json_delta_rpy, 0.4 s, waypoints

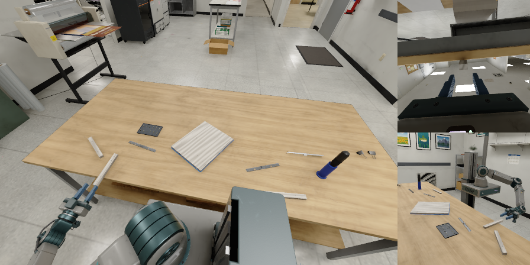R 518 -170 32, -3 -100 -4, 100 -4 0, 42. Base. Head -80 47. Camera -62 72 783, 12 -67 -73, -98 -17 0

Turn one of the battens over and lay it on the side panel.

{"arm": {"position": {"x": -1.1, "y": -33.3, "z": 22.7}, "rotation": {"roll": 25.3, "pitch": -0.5, "yaw": 0.1}}}
